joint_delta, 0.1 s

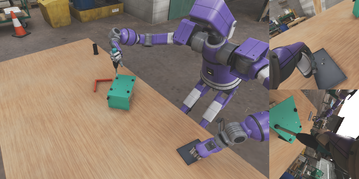R joints 59 66 -3 86 123 -71 -137, 568 -365 276, 89 28 -35, -32 94 -7, 0, tips 64 96 78, 21 32 78, 5 29 72, -11 24 53. L joints 102 78 -94 110 77 -32 25, 483 278 35, -9 -22 -97, -96 27 3, 1, tips 18 -35 106, 18 -59 108, 7 -44 75, -10 -41 66. Torso joints 361. Base. Camera 1009 461 845, -46 -61 -65, -79 61 0

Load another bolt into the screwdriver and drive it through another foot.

R500500500500500500498500t500499501i501500492m501501494r500503497 L477509520582252432830501t500501500i500500500m500500500r500500500 B500500500
